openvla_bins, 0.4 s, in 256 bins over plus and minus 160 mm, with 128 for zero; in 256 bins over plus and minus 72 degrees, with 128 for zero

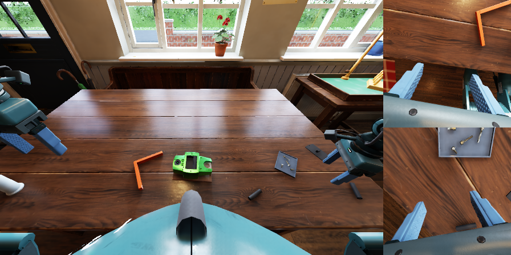R 494 152 449, -1 73 69, 38 -63 68, 73. L -348 48 297, 1 73 68, 100 4 -6, 76. Base. Head 0 43. Camera 522, 0 -73 -68

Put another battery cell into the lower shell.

200 138 124 128 133 132 176 128 128 128 128 128 128 176 128 128 128 128 128
